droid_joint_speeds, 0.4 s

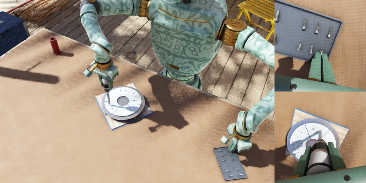R joints 122 29 -104 84 139 -104 84, 585 -158 184, 0 0 -100, 1 -100 0, 33. L joints 103 71 -106 96 -118 87 -48, 499 437 15, 0 0 -100, -75 -66 0, 2. Torso joints 205. Base. Camera 1157 340 976, -57 -34 -75, -51 86 0

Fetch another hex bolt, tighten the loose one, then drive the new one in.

[-0.02, 0.00, 0.00, 0.00, -0.02, 0.02, -0.01, 0.79, 0.00, 0.00, 0.00, 0.00, 0.00, 0.00, 0.00, 0.97, 0.000, 0.000, 0.000, 0.000]
